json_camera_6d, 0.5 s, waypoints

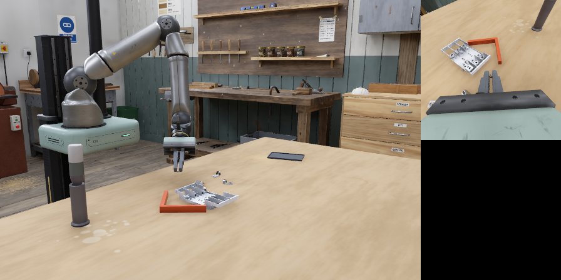R -108 92 1249, 0 73 -68, -100 0 0, 6. Base. Camera 430, 0 -98 -22
{"arm": {"position": [-0.108, 0.092, 1.249], "rotation": [-0.004, -0.685, -0.729, -1.000, 0.002, 0.004], "gripper": 0.006}, "base": [0.000, 0.000, 0.000]}

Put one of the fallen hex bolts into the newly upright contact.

{"arm": {"position": [-0.053, 0.084, 1.298], "rotation": [-0.267, -0.229, -0.936, -0.957, -0.052, 0.286], "gripper": 0.004}, "base": [0.000, 0.000, 0.000]}
